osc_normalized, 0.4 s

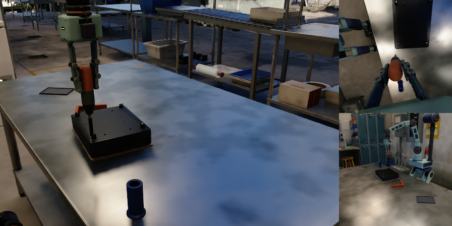R 405 -189 268, -1 0 -100, 100 7 -1, 37. Base. Camera 84 -1020 532, 55 75 -38, 81 -59 -1

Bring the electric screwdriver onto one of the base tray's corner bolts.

[0.015, 0.145, -0.031, 0.009, -0.001, 0.700, 0.98, 0.000, 0.000, 0.000]
